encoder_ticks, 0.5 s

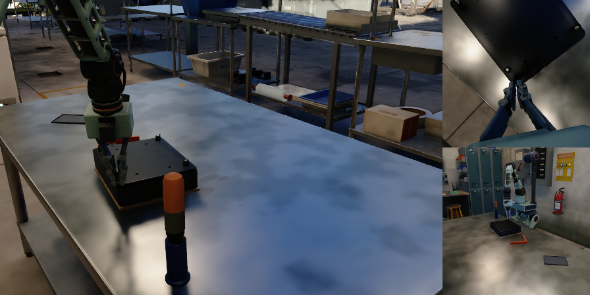R joints -14 27 25 115 -13 32 -13, 412 289 88, 8 14 -99, 86 -51 0, 4. Torso joints 282. Base. Camera 84 -580 532, 54 75 -38, 81 -59 -1
1891,2354,2333,3354,1902,2414,1901,4,282,0,0,2048

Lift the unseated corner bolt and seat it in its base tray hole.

1892,2351,2333,3356,1903,2414,1901,0,282,0,0,2048
